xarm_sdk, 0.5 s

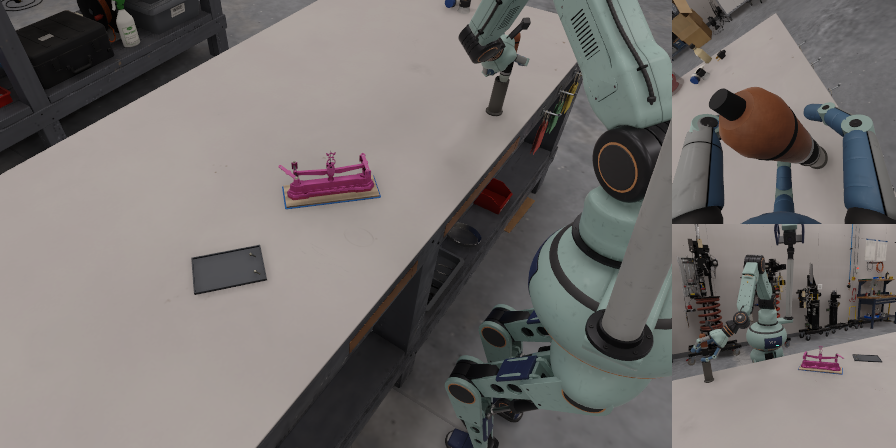R 377 -502 153, -3 -85 -53, -54 46 -71, 53, tips 0 -35 147, 29 17 147, -30 17 147. Base. Camera -14 779 836, 42 -55 -73, -80 -60 -1
arm.set_servo_cartesian([376.8, -501.5, 153.3, -126.7, -28.3, -162.9])
arm.set_gripper_position(315)
arm.move_thumb(0.0, -34.8, 147.0)
arm.move_index(29.4, 17.2, 146.6)
arm.move_middle(-29.6, 17.1, 146.6)
base.move(0.0, 0.0, 0.0)

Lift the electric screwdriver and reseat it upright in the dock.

arm.set_servo_cartesian([377.8, -500.9, 158.0, -126.7, -28.3, -162.9])
arm.set_gripper_position(406)
arm.move_thumb(0.0, -41.8, 147.0)
arm.move_index(36.4, 21.2, 146.6)
arm.move_middle(-36.6, 21.1, 146.6)
base.move(0.0, 0.1, 0.0)
